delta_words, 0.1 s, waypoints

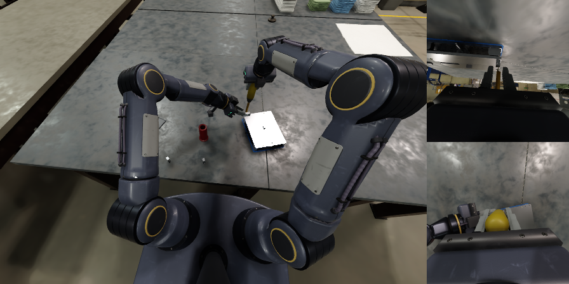R 172 471 564, -2 92 39, 100 1 5, 34. L 146 617 549, 75 64 14, -18 0 98, 20. Base. Camera 692, 0 86 51, 100 0 0

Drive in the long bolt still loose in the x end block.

R down 6 near 1 tipaway 0 close 33 L right 1 away 1 tipaway 0 B500499500
